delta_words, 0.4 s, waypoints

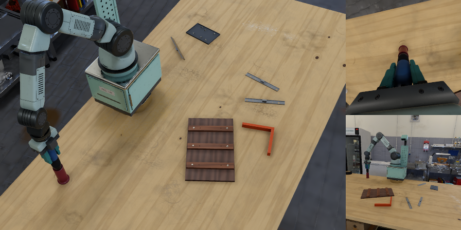R -524 1300 912, 2 100 -1, 50 0 86, 36. Camera 1465, -5 77 64, 100 6 0

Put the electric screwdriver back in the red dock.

R right 0 open 22
